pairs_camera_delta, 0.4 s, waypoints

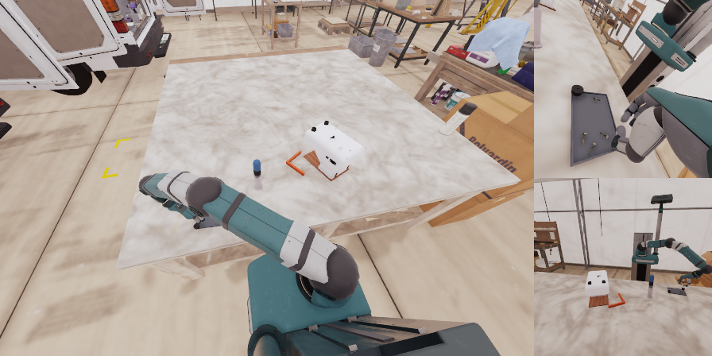R -304 176 792, 11 54 84, 81 43 -39, 2, tips 17 34 106, 18 60 108, 6 43 74. Base. Camera 800, 0 -59 -80

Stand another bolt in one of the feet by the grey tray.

position x=+1 y=+13 z=+21 rotation rx=+0.0 ry=+0.1 rz=+0.2 grip=+1 thumb thumb_x=+0 thumb_y=+0 thumb_z=+0 index index_x=+0 index_y=-1 index_z=+0 middle middle_x=+0 middle_y=+0 middle_z=+0 | base forward=+0 left=+0 turn_left=+0.0
